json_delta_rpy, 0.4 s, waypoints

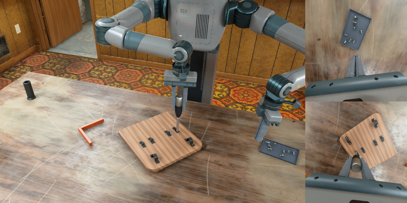R 547 41 165, 0 0 -100, 19 -98 0, 32. L 532 389 70, 2 -8 -100, 96 30 0, 3. Base. Camera 1486 259 857, -77 -28 -57, -33 94 -1

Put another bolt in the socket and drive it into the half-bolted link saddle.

{"right": {"position": {"x": 0.6, "y": -0.2, "z": -6.7}, "rotation": {"roll": 0.0, "pitch": -0.1, "yaw": 0.0}, "grip": 0.17}, "left": {"position": {"x": 9.2, "y": -40.5, "z": 6.8}, "rotation": {"roll": 11.8, "pitch": 3.6, "yaw": 34.5}, "grip": 0.00}}
